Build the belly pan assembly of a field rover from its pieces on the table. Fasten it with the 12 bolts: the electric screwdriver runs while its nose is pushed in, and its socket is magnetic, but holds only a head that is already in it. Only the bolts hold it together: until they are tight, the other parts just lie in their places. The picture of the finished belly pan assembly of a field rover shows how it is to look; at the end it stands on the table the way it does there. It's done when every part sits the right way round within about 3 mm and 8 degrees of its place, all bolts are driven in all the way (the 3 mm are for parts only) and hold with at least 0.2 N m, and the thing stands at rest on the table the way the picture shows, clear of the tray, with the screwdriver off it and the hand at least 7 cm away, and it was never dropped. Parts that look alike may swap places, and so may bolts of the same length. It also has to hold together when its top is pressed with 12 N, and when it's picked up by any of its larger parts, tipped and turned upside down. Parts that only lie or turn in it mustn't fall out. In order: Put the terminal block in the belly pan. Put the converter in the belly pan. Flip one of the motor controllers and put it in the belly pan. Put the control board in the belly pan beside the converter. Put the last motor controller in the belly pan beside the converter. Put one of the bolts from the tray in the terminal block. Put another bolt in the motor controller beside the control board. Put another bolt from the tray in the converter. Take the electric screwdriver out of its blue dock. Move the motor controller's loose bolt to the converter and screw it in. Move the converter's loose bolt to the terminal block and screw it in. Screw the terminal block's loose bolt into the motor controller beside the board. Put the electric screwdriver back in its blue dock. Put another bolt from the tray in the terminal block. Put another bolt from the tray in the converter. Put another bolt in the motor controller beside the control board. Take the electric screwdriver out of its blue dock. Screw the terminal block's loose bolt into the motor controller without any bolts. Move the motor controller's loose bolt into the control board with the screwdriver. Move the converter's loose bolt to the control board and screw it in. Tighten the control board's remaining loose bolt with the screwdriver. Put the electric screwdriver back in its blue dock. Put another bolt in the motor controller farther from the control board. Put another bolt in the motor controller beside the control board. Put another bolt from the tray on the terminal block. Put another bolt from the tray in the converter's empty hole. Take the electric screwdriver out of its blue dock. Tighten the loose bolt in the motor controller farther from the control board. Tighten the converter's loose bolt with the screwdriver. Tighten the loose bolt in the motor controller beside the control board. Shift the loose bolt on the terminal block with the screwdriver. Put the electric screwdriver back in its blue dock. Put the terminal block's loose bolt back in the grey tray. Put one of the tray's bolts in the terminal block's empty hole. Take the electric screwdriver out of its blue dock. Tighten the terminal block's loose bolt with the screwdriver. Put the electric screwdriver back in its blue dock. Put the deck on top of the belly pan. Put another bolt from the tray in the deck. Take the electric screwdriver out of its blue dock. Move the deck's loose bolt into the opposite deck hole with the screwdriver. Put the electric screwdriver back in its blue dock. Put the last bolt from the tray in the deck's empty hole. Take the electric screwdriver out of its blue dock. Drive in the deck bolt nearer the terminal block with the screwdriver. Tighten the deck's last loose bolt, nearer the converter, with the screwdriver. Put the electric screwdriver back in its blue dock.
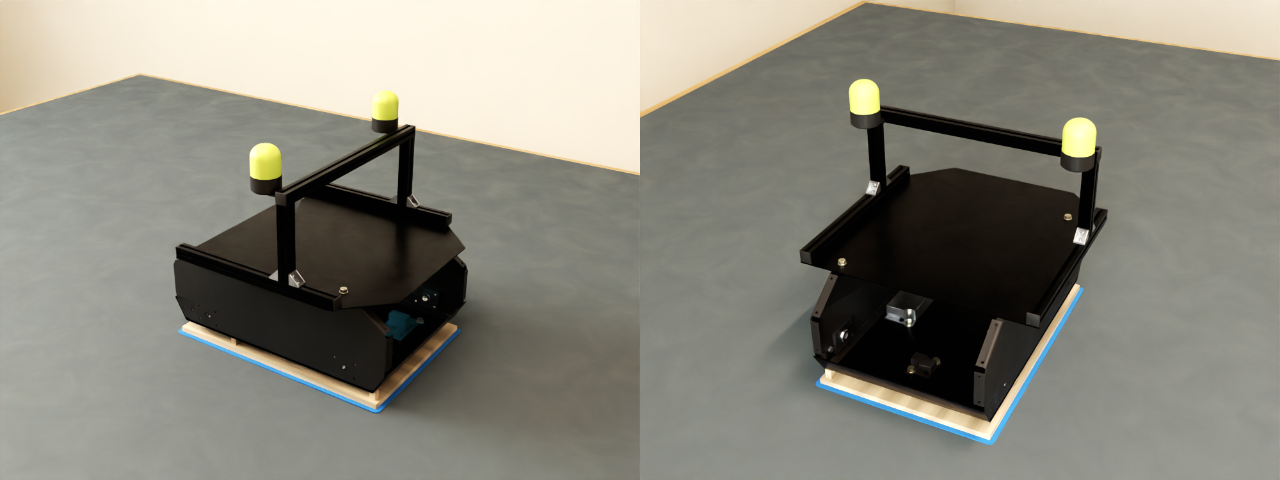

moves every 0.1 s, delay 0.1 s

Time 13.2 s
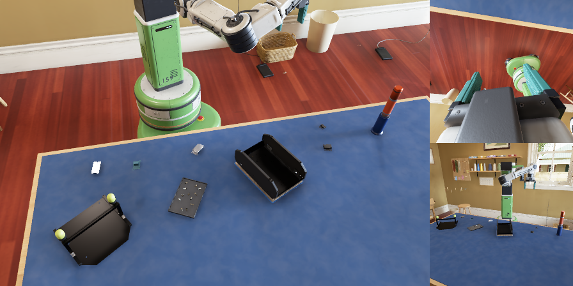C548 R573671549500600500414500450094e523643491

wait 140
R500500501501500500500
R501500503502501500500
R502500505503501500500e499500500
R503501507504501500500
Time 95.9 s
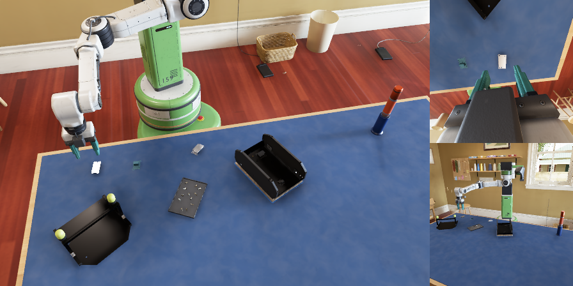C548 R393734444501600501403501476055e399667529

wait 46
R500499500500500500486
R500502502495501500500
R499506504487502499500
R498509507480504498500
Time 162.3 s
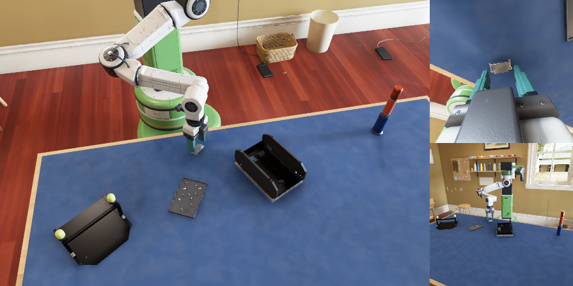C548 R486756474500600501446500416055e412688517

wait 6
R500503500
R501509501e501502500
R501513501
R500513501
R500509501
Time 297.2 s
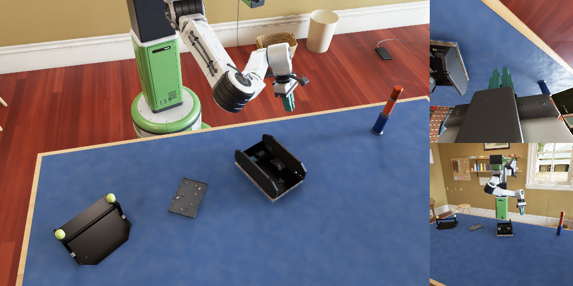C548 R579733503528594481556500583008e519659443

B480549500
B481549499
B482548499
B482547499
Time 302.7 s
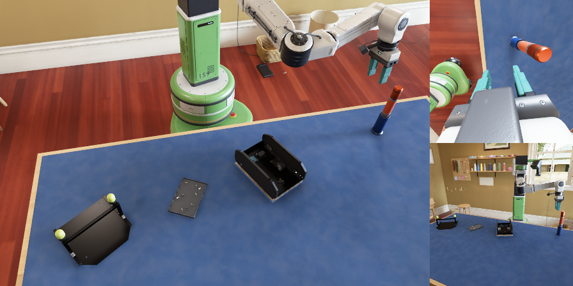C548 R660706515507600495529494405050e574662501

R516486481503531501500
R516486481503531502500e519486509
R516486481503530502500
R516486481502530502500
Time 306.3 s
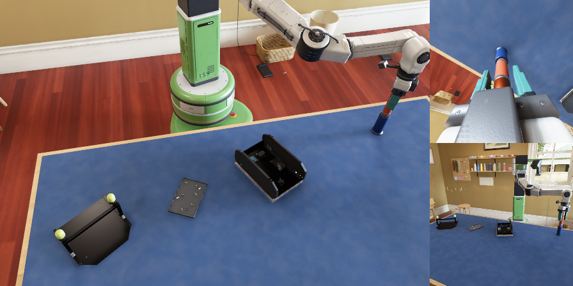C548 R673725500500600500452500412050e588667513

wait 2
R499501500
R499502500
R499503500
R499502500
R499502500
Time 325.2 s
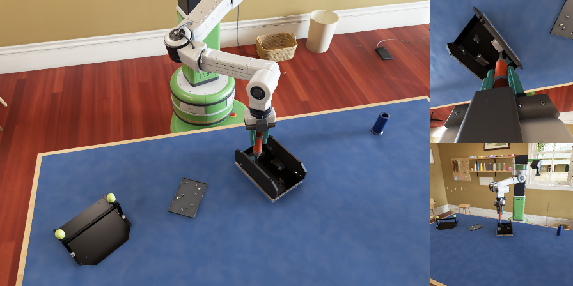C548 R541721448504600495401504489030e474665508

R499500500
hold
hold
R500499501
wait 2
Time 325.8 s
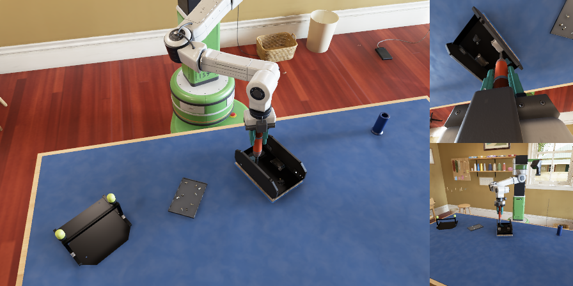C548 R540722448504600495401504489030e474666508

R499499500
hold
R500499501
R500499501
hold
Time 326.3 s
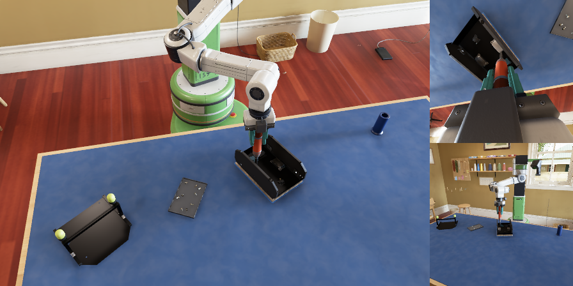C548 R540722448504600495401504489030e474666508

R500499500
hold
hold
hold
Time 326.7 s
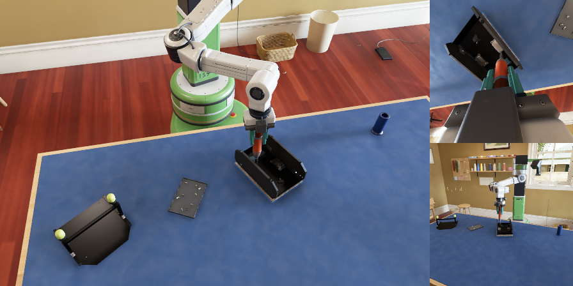C548 R540722448504600495401504489030e474666508

hold
R498500502499500498500
R495500506496500495500
R491501509493500493500
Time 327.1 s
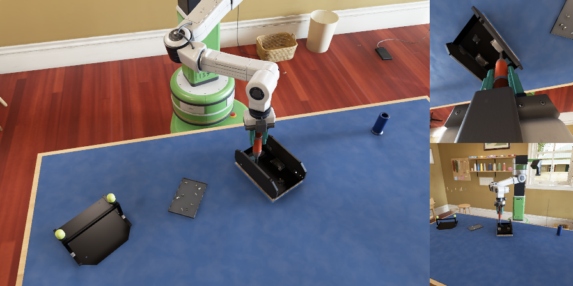C548 R540722448506600494401506489030e471667511

R490501509493500493500
R491501509493500493500
R491502509493500493500
R491503510493500493500e482514528
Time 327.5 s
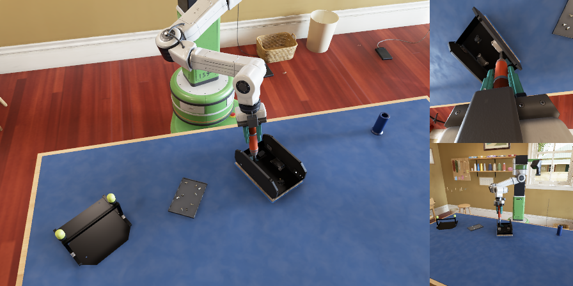C548 R536723452517597483402515488030e463674523

R491503509493500492500
R491503509493500492500
R491504509493499493500
R491505509493499493500
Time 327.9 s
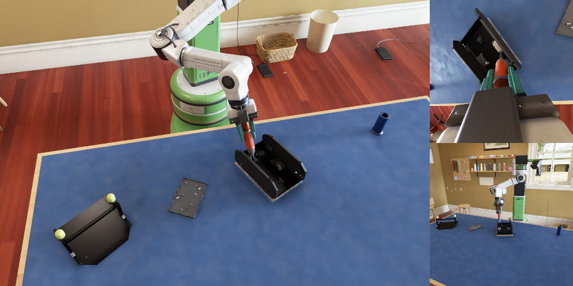C548 R532724456527593474404524486030e458680532

R492506508494500493500
R493505507495500493500
R495505506495500495500
R496504505496500496500
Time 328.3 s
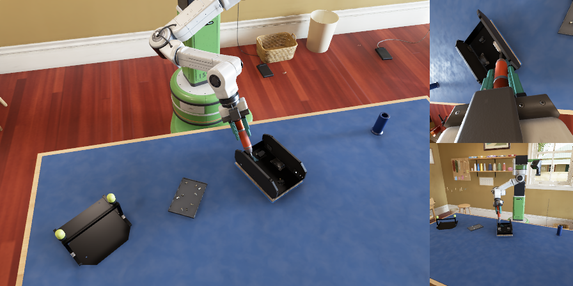C548 R529727459537586464407533482030e454689548

R497504503497500497500
R497503502498500497500
R499502501
hold
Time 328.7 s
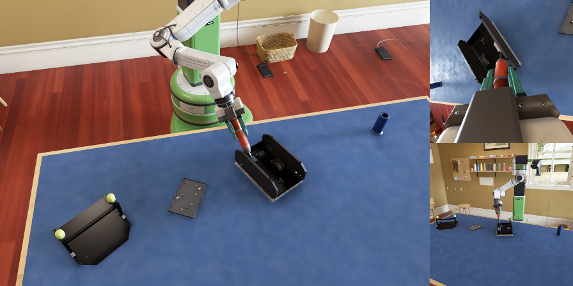C548 R527728460541582461409537481030e454692553

hold
hold
hold
hold
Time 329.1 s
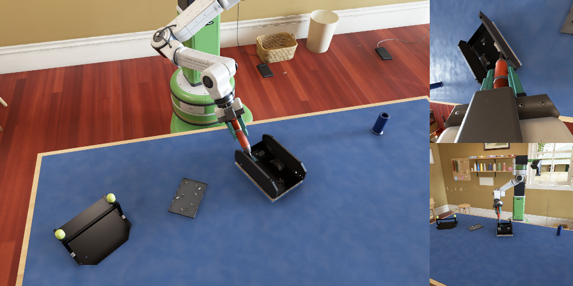C548 R527729460542582460409537481030e454692553

hold
hold
hold
hold
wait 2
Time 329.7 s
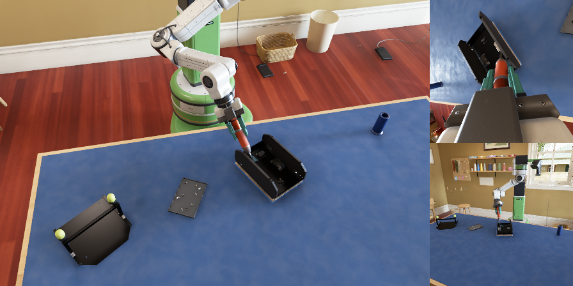C548 R527729460541582460409537481030e454692553

hold
hold
hold
hold
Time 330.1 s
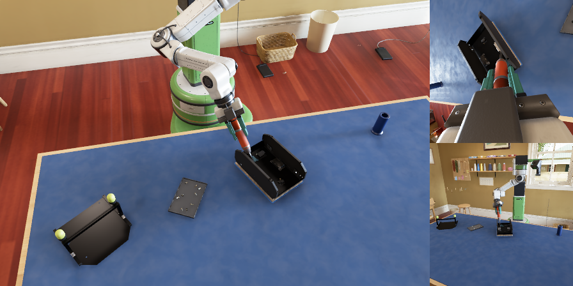C548 R527729460541582460409537481030e454692553

hold
hold
hold
hold
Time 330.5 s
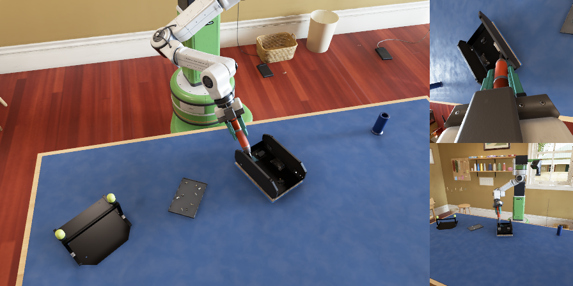C548 R527729460541582461409537481030e454692553

hold
hold
hold
hold
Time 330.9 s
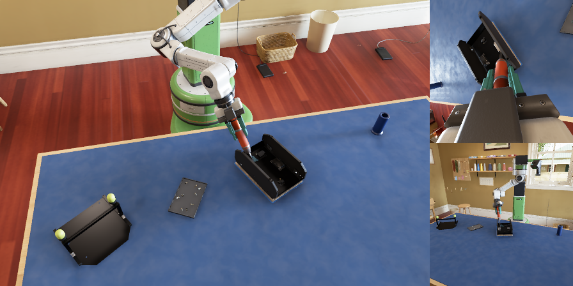C548 R527729460541582461409537481030e454692553

hold
R501497499502500502500
R503493498503500504500
R505491495505500506500e500481474
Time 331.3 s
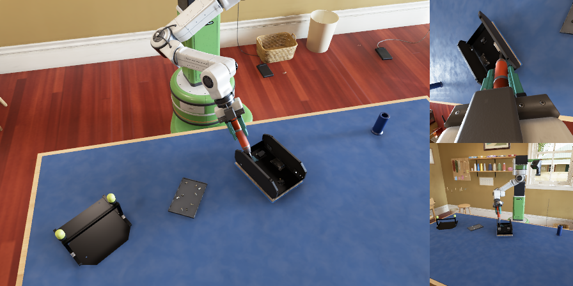C548 R528728460540583462408535482030e454690550

R507490493507500507500
R509489490509500509500
R511488489510500510500
R513487488510500511500
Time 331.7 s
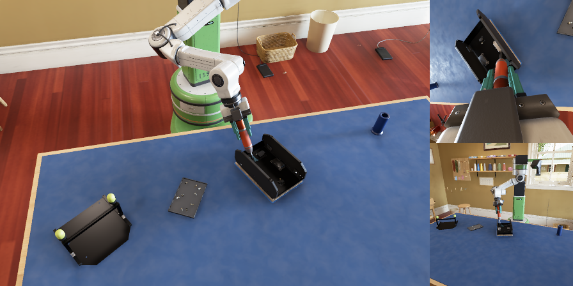C548 R531725457531590470405528484030e456683539

R515487487510500511500
R517486483511500512500
R518485480512500512500
R517488481510500511500e536470458
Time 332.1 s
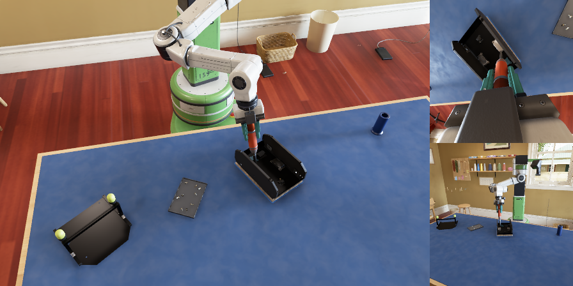C548 R538719450512598488401511488030e469667513

R513492485508500509500
R508495491505500506500
R506497495503500504500
hold
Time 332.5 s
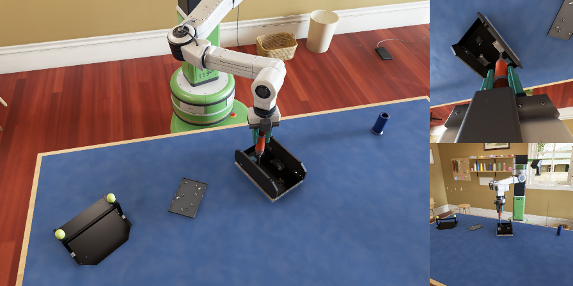C548 R543716445501600499401501489030e480660503

hold
hold
hold
hold
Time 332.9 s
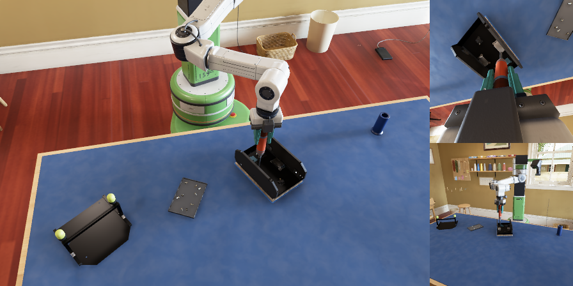C548 R543716444500600500401499489030e480660503

hold
R500498500501500500500
hold
hold
hold
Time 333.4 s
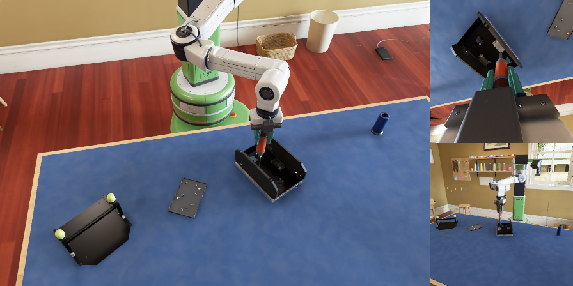C548 R543716444500600500401500489030e480660502

hold
hold
hold
hold
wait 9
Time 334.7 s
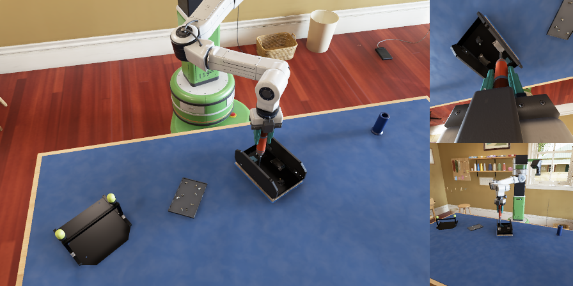C548 R543716444500600500401500489030e480660503

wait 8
R500499500
hold
hold
hold
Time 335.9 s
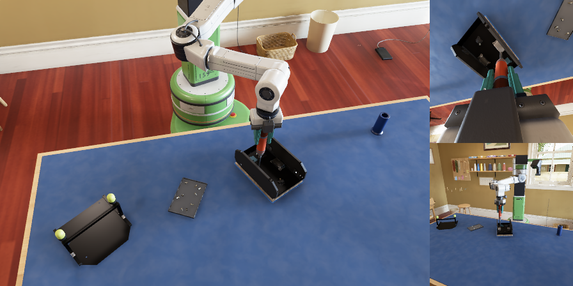C548 R543716444500600500401500489030e480660502

hold
hold
hold
hold
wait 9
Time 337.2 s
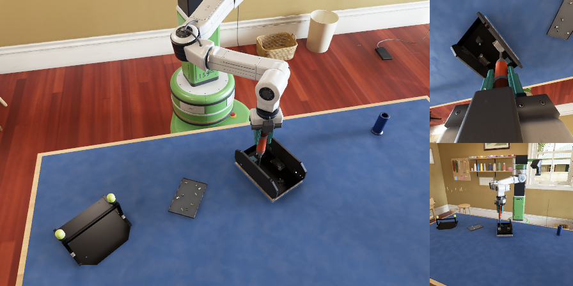C548 R543716444500600500401500489030e480660502

hold
hold
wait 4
R500499501
R505499511
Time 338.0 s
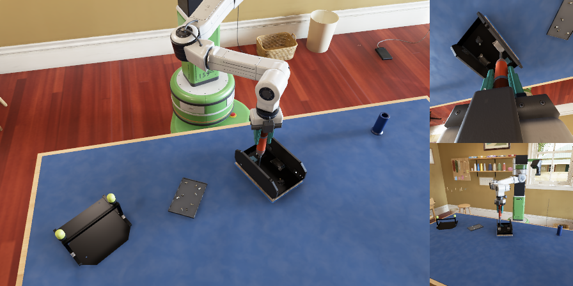C548 R543716444500600500401500489030e480660503

R511499523
R516499532
R517500536e494505505
R515501533
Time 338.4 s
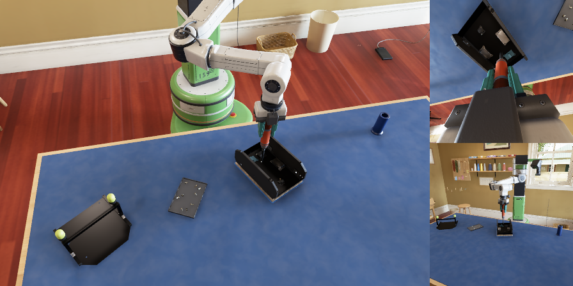C548 R548716454500600500401499489030e479662504

R512501526
R507500516
hold
R500498501
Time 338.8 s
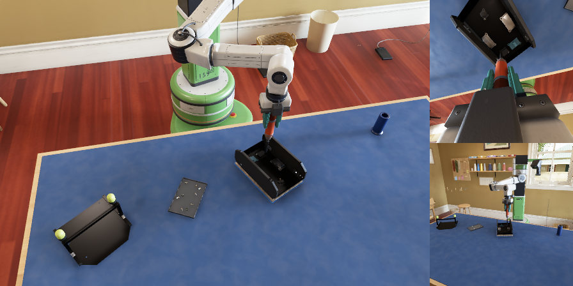C548 R552717464499600500401499489030e477664505

hold
hold
hold
hold
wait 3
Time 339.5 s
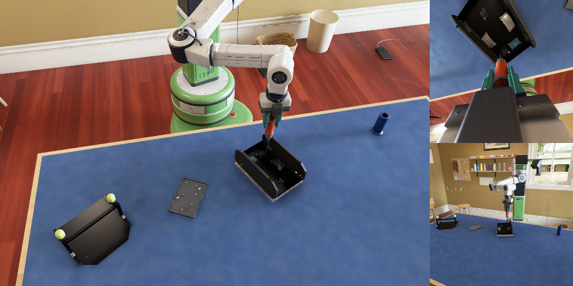C548 R552717464499600500401500489030e477664505

hold
hold
hold
hold
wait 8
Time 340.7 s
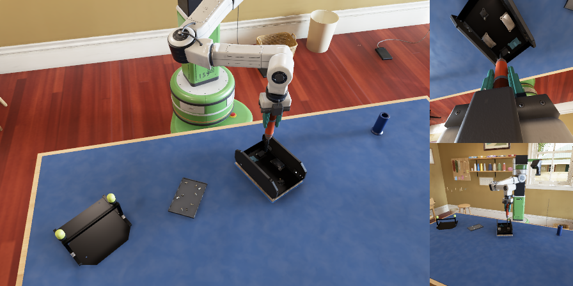C548 R552717464499600500401500489030e477664505

hold
hold
hold
hold
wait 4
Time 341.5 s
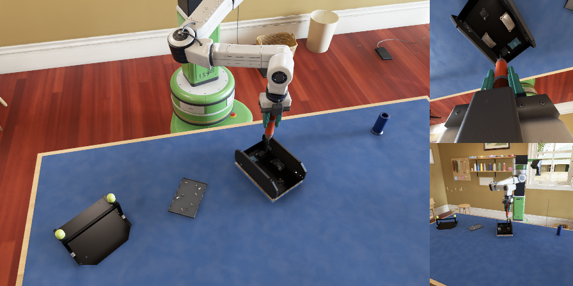C548 R552717464499600500401500489030e477664505

hold
R502500502
R506503506
R507506508
R505507505
R502507501
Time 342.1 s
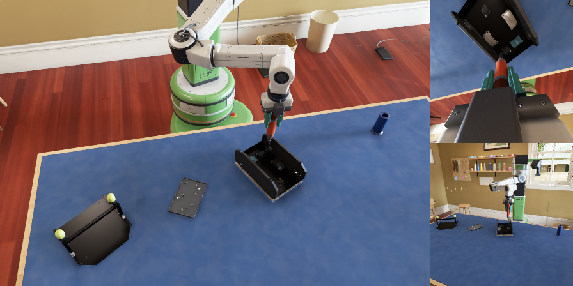C548 R554718466499600500401499489030e478665505

R500505500
R500502500e499499500
R500500500
R500500500
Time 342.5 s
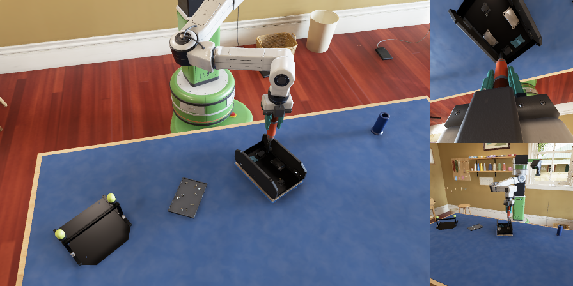C548 R555721466500600500401500489030e479666505

R500500500
hold
hold
hold
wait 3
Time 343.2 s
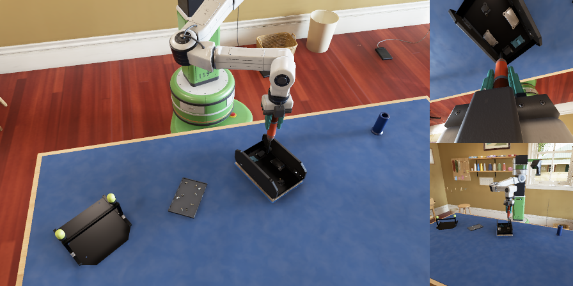C548 R555721466499600500401499489030e479666505

hold
hold
hold
hold
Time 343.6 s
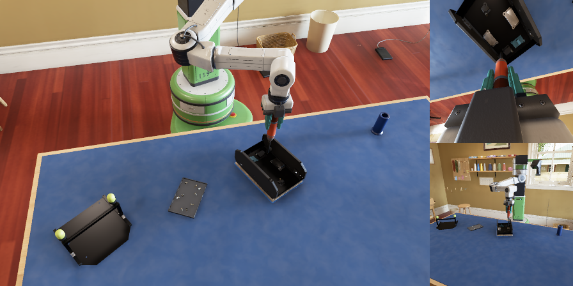C548 R555721466499600500401500489030e479666505

hold
hold
hold
hold
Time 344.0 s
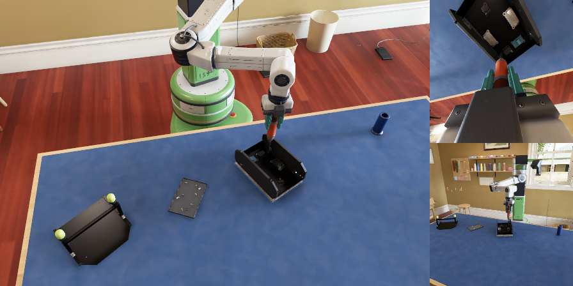C548 R555721466499600500401500489030e479666505

R500498500
R500494500
R498492498
R496492496
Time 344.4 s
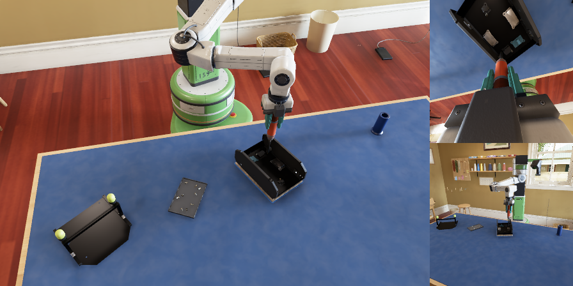C548 R555720466500600500401500489030e478665505

R495496495
R495500494
R496503495
R498503498
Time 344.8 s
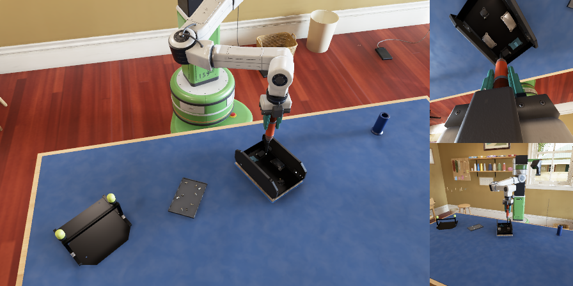C548 R553719464500600500401500489030e478665505

R500502500
R501502500
hold
R500500501
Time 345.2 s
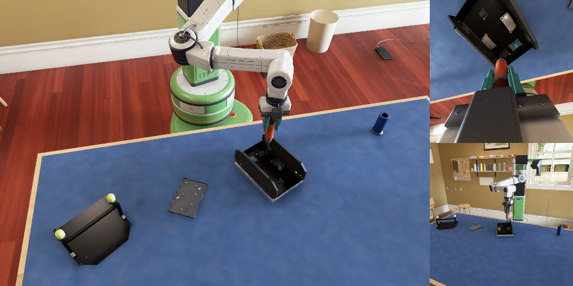C548 R553721463499600501401499489030e478666505

R500500501
hold
hold
hold
R500499500
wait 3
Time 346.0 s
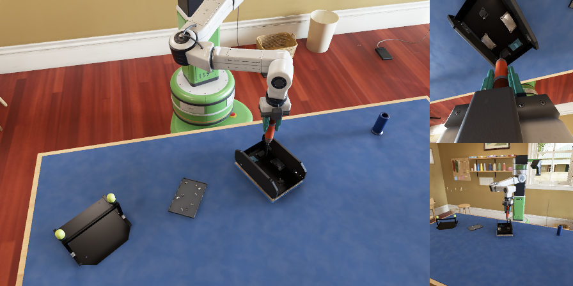C548 R553721463499600500401500489030e478666506

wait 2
R501500500
hold
R500500500
hold
R499500501
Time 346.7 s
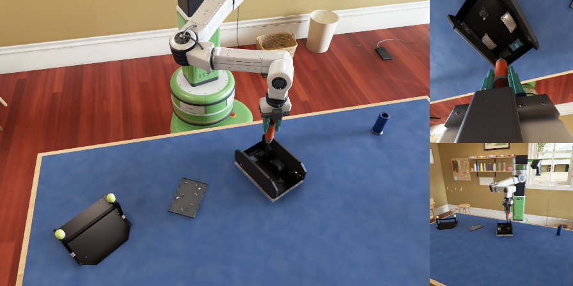C548 R553722463499600500401500489030e478666506

hold
R500500501
hold
hold
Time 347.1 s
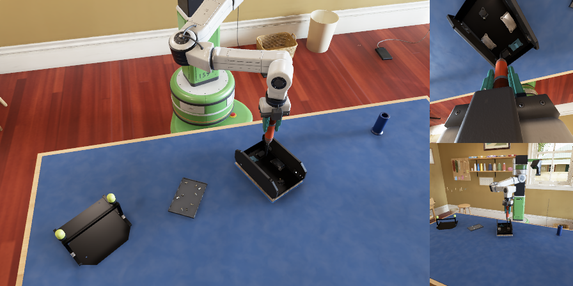C548 R553722464500600500401500489030e478666506

hold
hold
hold
hold
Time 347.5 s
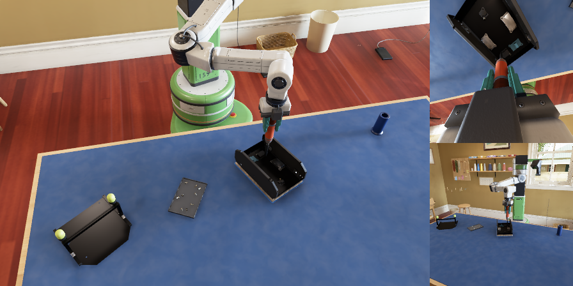C548 R553722464499600500401499489030e478666506

hold
hold
hold
R500499500
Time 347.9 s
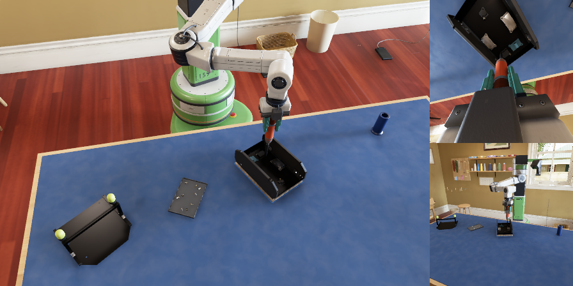C548 R553722464499600500401499489030e478666506

R499498500
R500498500
hold
hold
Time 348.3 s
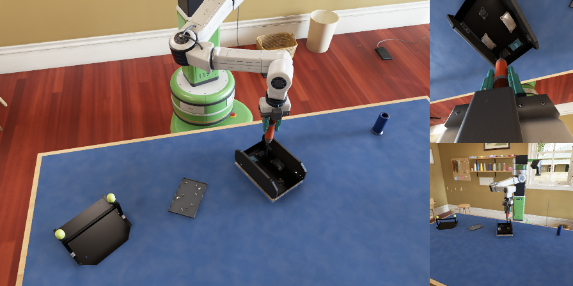C548 R553722464500600500401500489030e478666506

R500499500
R500500500
hold
hold
R500500501
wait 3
